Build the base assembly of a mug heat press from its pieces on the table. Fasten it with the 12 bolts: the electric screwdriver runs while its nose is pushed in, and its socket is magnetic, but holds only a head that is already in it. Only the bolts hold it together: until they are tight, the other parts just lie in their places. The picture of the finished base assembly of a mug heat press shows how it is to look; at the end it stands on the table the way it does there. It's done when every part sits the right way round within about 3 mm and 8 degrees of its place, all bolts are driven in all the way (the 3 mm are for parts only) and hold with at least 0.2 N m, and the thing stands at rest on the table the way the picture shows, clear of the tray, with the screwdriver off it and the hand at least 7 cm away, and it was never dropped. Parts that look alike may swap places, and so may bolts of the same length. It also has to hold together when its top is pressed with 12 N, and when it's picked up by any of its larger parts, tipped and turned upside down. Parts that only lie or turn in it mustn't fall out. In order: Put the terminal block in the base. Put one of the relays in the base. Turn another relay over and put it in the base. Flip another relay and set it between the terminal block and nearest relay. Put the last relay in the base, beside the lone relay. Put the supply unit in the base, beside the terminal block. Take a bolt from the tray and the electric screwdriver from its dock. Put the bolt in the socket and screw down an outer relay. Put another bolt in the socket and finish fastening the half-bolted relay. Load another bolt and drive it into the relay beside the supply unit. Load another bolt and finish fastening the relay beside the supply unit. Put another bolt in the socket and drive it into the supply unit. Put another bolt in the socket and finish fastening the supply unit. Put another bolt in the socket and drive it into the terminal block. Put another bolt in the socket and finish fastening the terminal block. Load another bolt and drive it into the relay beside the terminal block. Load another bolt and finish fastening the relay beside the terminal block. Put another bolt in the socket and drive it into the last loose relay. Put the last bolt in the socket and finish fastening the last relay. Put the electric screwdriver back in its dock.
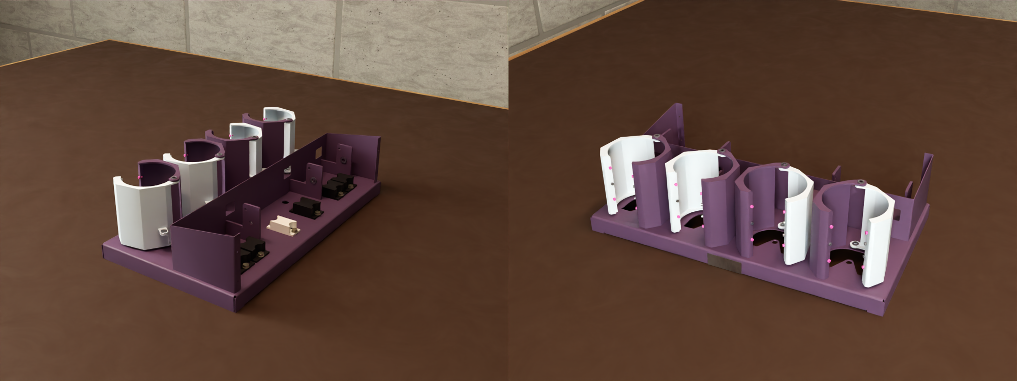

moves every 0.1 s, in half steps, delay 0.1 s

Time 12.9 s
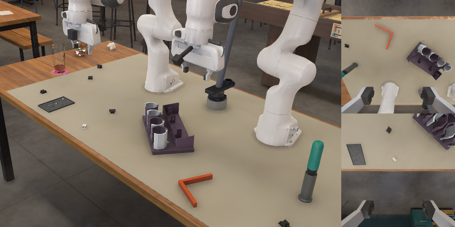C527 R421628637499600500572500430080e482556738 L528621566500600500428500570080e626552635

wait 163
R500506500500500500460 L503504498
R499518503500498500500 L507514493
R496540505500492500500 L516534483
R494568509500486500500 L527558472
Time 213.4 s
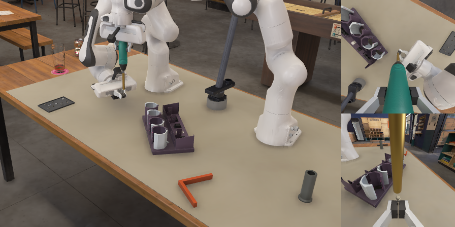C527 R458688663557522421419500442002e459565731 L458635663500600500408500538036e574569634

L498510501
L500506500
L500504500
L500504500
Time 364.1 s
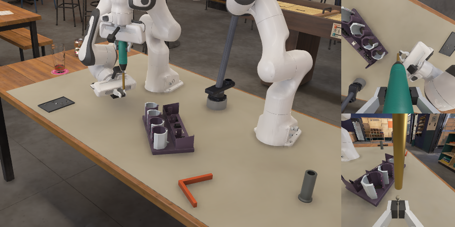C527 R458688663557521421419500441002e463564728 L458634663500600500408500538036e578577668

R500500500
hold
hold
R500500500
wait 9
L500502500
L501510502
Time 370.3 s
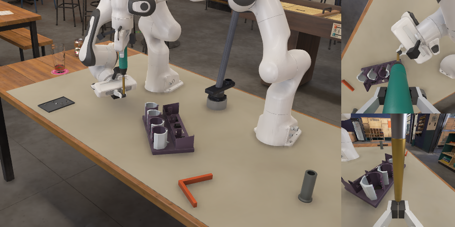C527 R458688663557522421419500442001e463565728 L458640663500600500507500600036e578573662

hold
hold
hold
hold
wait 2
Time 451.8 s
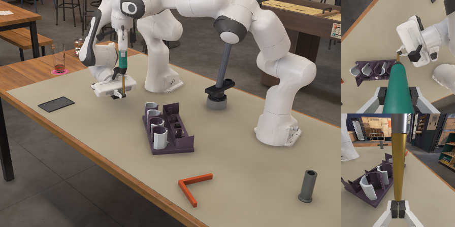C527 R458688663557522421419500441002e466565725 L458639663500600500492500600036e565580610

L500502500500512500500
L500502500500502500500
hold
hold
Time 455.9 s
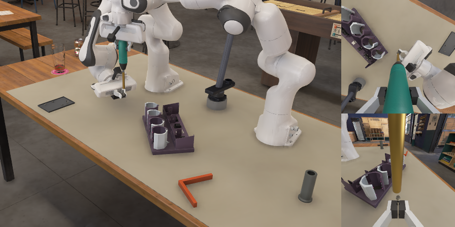C527 R458688663557522421419499441002e466565724 L458634663500600500407500538036e569575616

L502516499
L501518497
L499514498
L499510498
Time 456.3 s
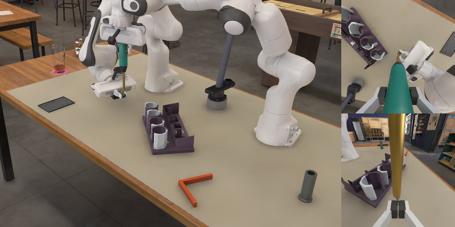C527 R458688663557522421419499441002e466565724 L458637663500600500407500538036e568575616

L500506500
L500502500
L500502500
hold
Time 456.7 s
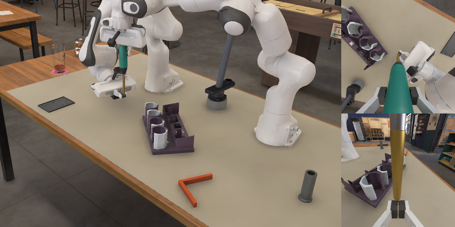C527 R458688663557522421419499441002e466565724 L458639663500600500407500538036e568576616

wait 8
L500498500500502500500
L500498500500522500500
L500498500500544500500
L500498500500554500500e493510485
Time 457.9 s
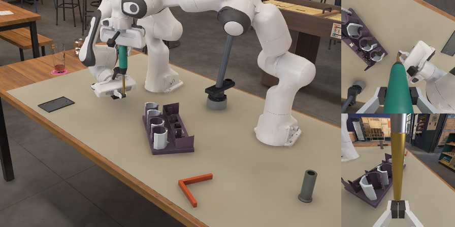C527 R458688663557522421419499441002e466565724 L458639663500600500410500544036e568576615

L500500500500554500500
L498500501500554500500
L498498501500554500500
R500498500 L500500500500554500500
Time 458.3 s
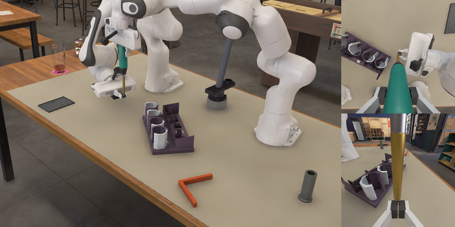C527 R458688663557522421419499441002e466565724 L458639663500600500435500576036e567578613

L500500500500554500500
L501500502500556500500e493512485
L500500500500556500500
L500500500500554500500
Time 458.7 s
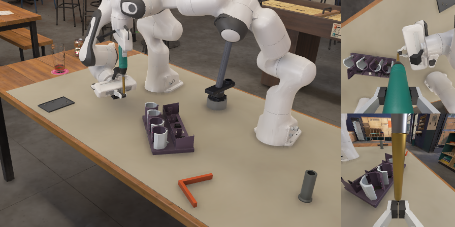C527 R458688663557522421419499441002e466565725 L458639663500600500472500596036e566580611

L501500502500552500500
L500500500500534500500
L500502500
hold
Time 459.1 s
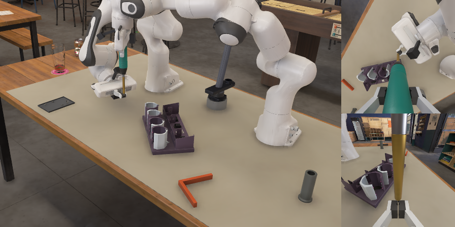C527 R458688663557522421419499441002e466565725 L458639663500600500508500600036e565581609

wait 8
L500500500
hold
L499498503502492499500
L501500502502470499500
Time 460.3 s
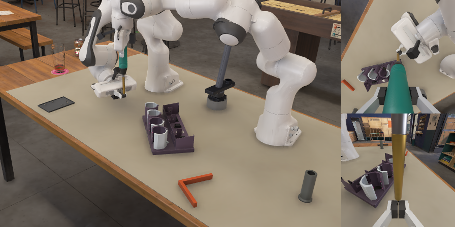C527 R458688663557522421419499441002e466565725 L458639663500600500506500600036e565581609

L501500502500452500500
L501500502500446500500e503494505
L500500500502444499500
L500500500503444501500
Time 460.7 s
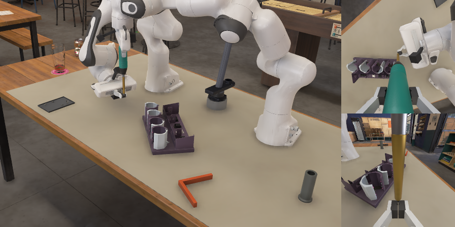C527 R458688663557522421419499441001e466565725 L458639663500600500466500594036e566579611

L500500500502446499500
L501500502500446500500
L500500500502446499500
L502500499502446499500e505496504
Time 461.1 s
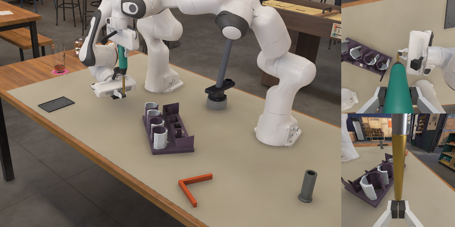C527 R458688663557522421419499441002e466565724 L458639663500600500431500573036e567577614

L502500499502444499500
L501500502500444500500
L501500502500454500500
L501502502502476499500
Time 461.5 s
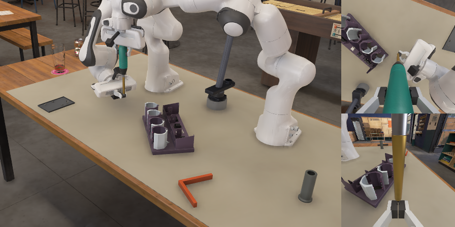C527 R459688663557522421419499441001e466565725 L458639663500600499410500543036e568576615

hold
L500502500
hold
hold
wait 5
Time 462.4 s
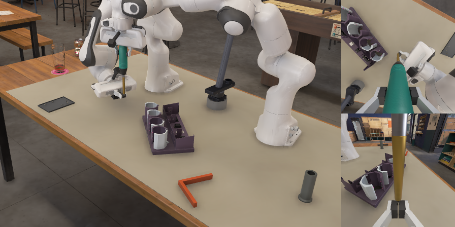C527 R459688663557522421419499441002e466565725 L458640663500600500407500538036e568576616

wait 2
L501498502
L501496502502512499500
L500498500502534499500
L500498500502550499500e493510485
L500498500502556499500
L500498500502556499500
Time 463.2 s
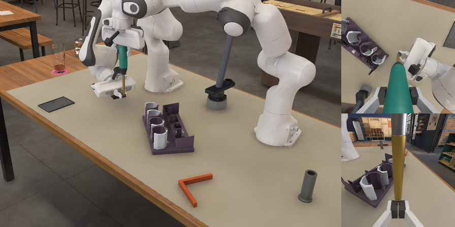C527 R458688663557522421419499441002e466565725 L458639663499600499418500557036e568576615

L499498503502554499500
L499498503502554499500
L501500502502554499500e493512485
L500500500502554499500
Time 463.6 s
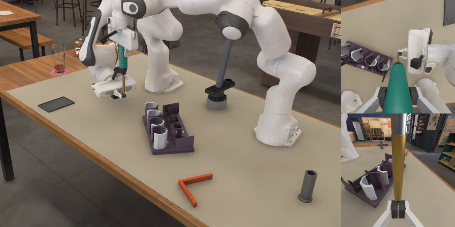C527 R458688663557522421419499441002e466565725 L458639663500600500449500586036e567578613

L500498500502556499500
L498498501502556499500
L499498503502554499500
L501500502502542499500
